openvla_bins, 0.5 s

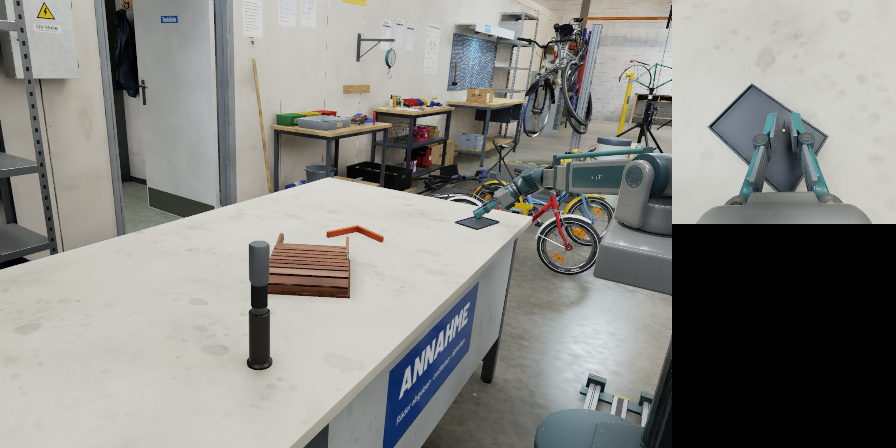R 530 -41 1828, -78 54 32, 17 -30 94, 15. Base. Camera 540, 4 -95 -31

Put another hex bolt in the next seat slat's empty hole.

128 135 130 129 128 129 39 128 128 128
